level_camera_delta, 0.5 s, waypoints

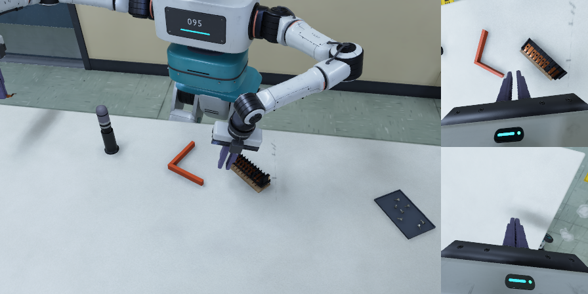R -675 764 1005, -1 99 -15, 2 15 99, 1. L 13 878 817, -22 96 17, 97 23 0, 12. Base. Camera 961, 0 70 71, 100 0 0

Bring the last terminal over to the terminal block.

R593467468483488503499 L462482508541427501500 B500500500
